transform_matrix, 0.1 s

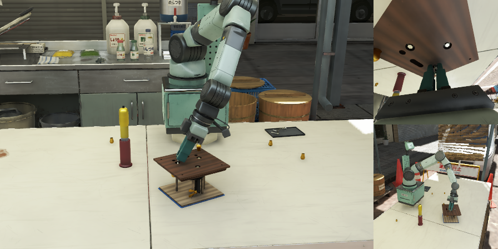R 494 -94 128, 1 -46 -89, 100 1 0, 11. Camera 1838 -210 707, -94 9 -33, 9 100 1
matrix: -0.003 1.000 0.005 0.494 0.890 0.005 -0.456 -0.094 -0.456 0.004 -0.890 0.128; gripper: 0.011

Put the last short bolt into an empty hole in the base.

matrix: -0.003 1.000 0.006 0.494 0.891 0.005 -0.454 -0.096 -0.455 0.004 -0.891 0.127; gripper: 0.000
